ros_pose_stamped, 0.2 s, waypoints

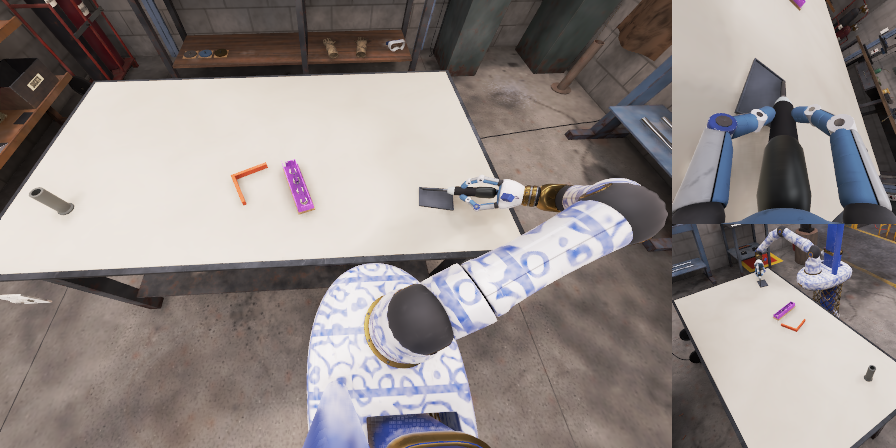R 455 -289 60, 45 78 -42, 89 -36 29, 23, tips 0 -20 146, 16 9 146, -17 9 147. Base. Camera 5 147 699, 48 -2 -88, -5 -100 0
pose: {position: {x: 0.4551, y: -0.2892, z: 0.0602}, orientation: {x: -0.652, y: -0.535, z: -0.503, w: 0.189}}
gripper: {position: 0.0226}
thumb: {thumb_x: 0.0000, thumb_y: -0.0197, thumb_z: 0.1458}
index: {index_x: 0.0161, index_y: 0.0090, index_z: 0.1458}
middle: {middle_x: -0.0175, middle_y: 0.0092, middle_z: 0.1468}
base: {forward: 0.0000, left: 0.0000, turn_left: 0.000}

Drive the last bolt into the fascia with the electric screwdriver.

pose: {position: {x: 0.4552, y: -0.2883, z: 0.0610}, orientation: {x: -0.604, y: -0.588, z: -0.518, w: 0.144}}
gripper: {position: 0.0081}
thumb: {thumb_x: -0.0020, thumb_y: 0.0023, thumb_z: 0.1338}
index: {index_x: -0.0058, index_y: -0.0037, index_z: 0.1311}
middle: {middle_x: 0.0116, middle_y: -0.0097, middle_z: 0.1248}
